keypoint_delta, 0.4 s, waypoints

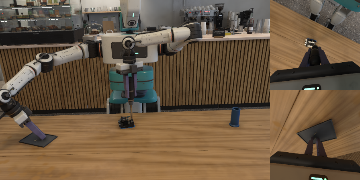R -466 533 925, 40 87 27, -57 0 82, 14. L -36 386 1050, 0 100 0, 84 0 54, 31. Base. Camera 552, -1 33 95, 100 4 0

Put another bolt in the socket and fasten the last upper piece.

R554490537407530442412530435 L500499500490500495508500506 B500500500
